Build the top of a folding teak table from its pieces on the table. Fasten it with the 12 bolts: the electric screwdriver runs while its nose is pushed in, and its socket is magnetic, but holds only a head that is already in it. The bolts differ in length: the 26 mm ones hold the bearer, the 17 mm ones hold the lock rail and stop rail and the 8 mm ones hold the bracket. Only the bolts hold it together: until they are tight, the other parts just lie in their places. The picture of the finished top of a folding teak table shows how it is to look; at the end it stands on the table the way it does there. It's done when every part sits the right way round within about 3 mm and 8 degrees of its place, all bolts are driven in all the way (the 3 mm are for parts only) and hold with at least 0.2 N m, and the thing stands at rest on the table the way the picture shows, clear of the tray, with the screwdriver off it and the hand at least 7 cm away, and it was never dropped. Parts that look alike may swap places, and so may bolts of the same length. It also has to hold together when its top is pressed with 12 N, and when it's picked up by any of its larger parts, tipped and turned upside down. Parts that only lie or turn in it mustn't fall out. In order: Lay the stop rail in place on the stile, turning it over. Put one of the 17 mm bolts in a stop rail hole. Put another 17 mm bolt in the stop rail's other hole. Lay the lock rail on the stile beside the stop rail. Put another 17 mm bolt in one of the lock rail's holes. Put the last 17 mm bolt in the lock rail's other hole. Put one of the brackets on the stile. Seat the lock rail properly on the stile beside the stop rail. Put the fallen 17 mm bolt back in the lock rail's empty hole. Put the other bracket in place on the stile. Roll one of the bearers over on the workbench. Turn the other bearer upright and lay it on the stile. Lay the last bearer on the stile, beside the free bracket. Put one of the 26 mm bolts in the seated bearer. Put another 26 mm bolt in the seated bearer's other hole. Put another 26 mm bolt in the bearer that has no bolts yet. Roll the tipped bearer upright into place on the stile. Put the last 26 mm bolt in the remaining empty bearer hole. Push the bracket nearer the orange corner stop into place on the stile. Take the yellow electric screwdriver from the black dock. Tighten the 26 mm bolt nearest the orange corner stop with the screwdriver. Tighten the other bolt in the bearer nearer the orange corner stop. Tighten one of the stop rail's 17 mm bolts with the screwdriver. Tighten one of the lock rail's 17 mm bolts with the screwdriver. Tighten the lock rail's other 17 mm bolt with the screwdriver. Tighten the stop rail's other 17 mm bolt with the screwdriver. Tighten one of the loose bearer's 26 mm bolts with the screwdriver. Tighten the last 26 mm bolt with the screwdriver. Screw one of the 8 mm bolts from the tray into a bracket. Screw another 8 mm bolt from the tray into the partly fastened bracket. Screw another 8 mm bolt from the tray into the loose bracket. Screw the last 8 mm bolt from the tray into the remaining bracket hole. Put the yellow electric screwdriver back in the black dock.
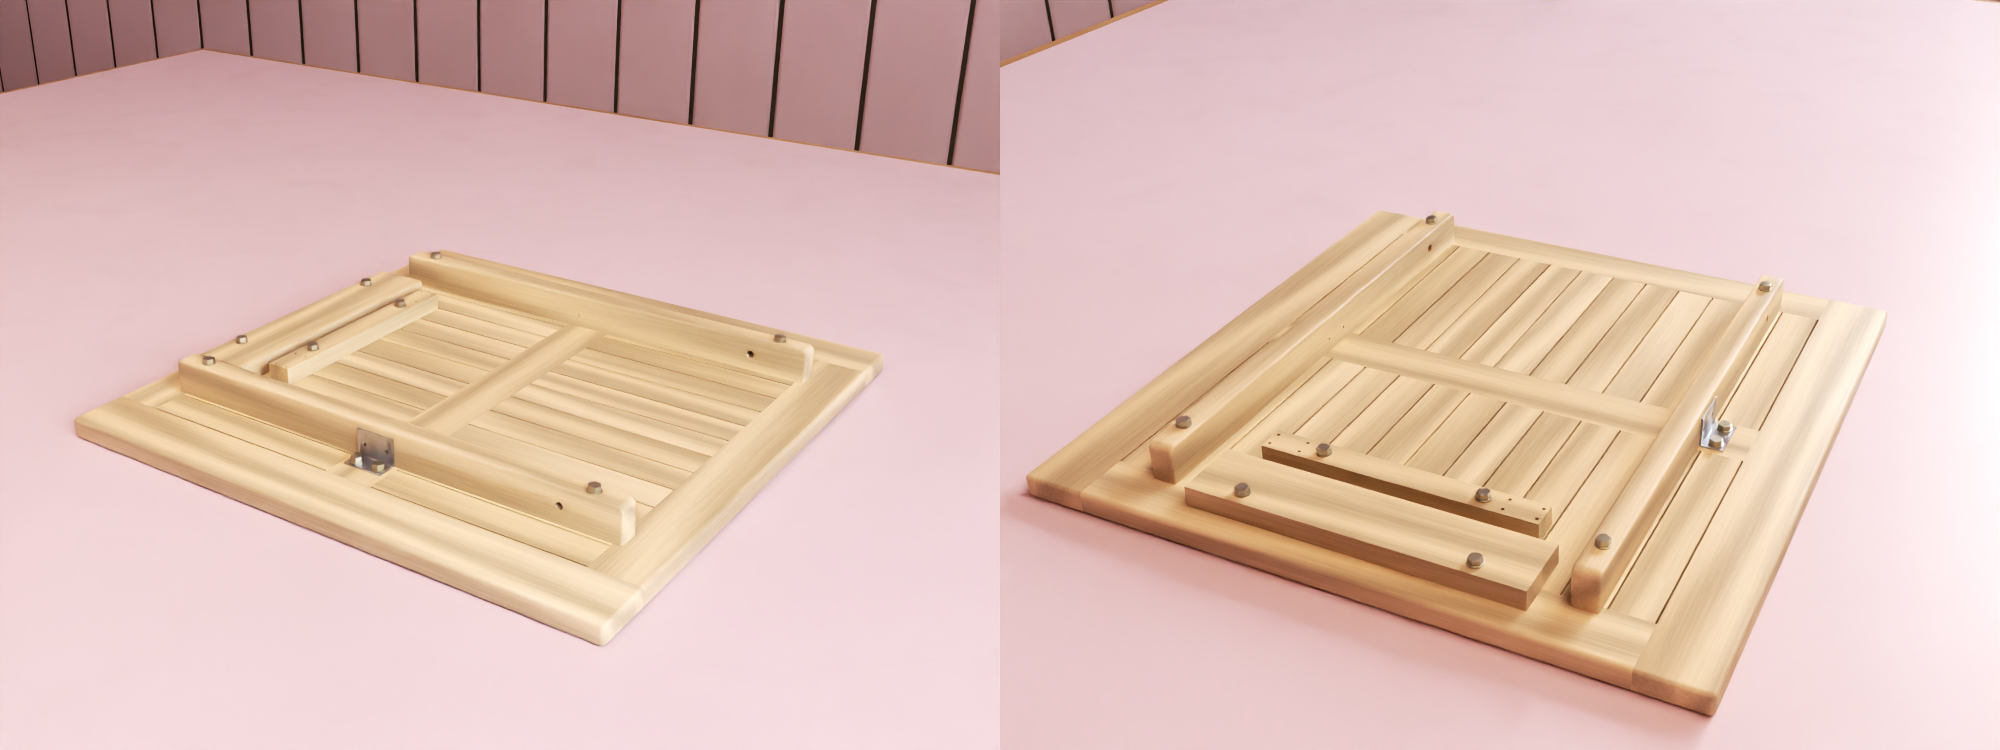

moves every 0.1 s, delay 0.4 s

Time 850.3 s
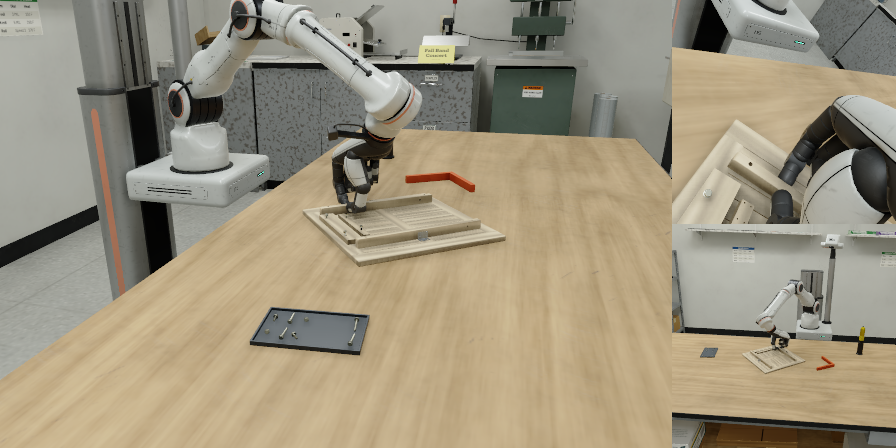C520 R504599540496600503464496593000t524551655i526576657m509564589r485561579l469559572e455498577

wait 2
Rt500503499i500497499
Rt500501500i500499500
Rt500499500i500501500
Rt500498500i500502500
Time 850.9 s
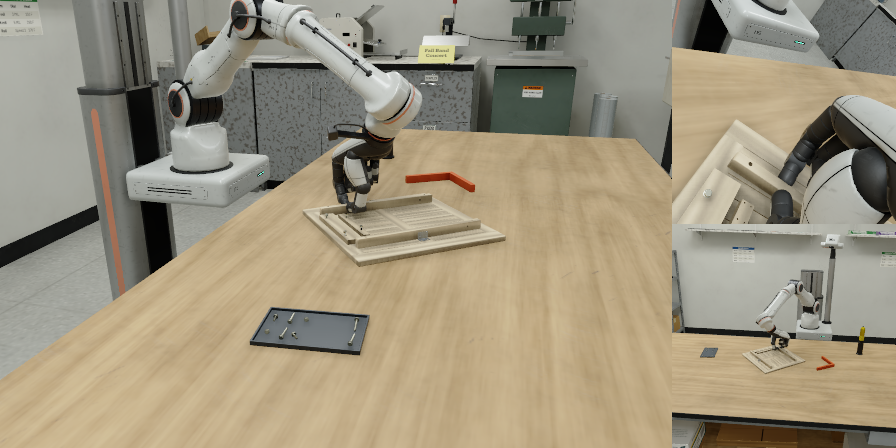C520 R504599540496600503464496593000t524551655i526576657m509564589r485561579l469559572e455498577

Rt500497500i500503500
Rt500496500i499505500m500500502r500499501l500499501
Rt500492500i498511500m500499508r500498507l501498506
Rt500493499i498511499m500497510r501496509l500499507
Rt500497500i499508500m500498511r501496509l500499508
Rm500500503r501499508l500499506
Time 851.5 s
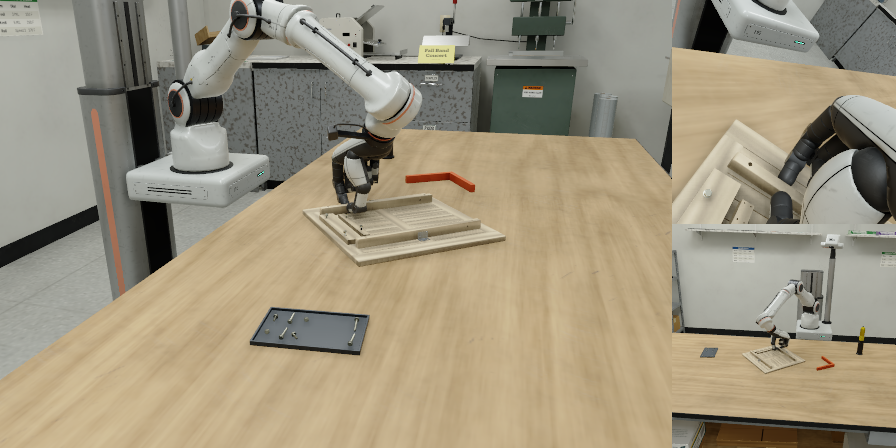C520 R504599540496600503464496593001t524549655i526579657m509564589r485561579l469559572e455498577

Rt500501500m500500503r500500506l501498505
Rm500500503
Rm500500503
Rm500501503l500500501
